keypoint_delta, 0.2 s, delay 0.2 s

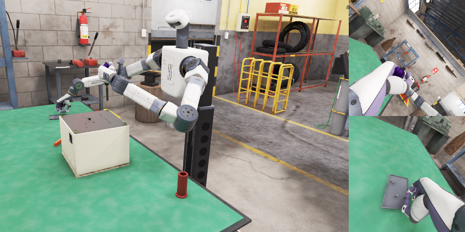R -720 638 1798, 7 98 -19, -99 5 -9, 0, tips 18 40 106, 19 53 107, 6 43 68, -10 42 61, -21 41 55. L -312 238 1419, 5 -11 99, 99 12 -4, 0, tips 35 -64 103, 20 -37 69, 5 -36 69, -9 -32 64, -22 -30 62. Base. Camera 655, 2 32 95, 100 -5 0

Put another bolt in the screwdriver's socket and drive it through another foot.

R517465500496491466496489463t500501500i500499500m500500500r500500500l500499500 L456486541515504497515504500t498498499i501492489m499490489r499489487l499489485 B500500500
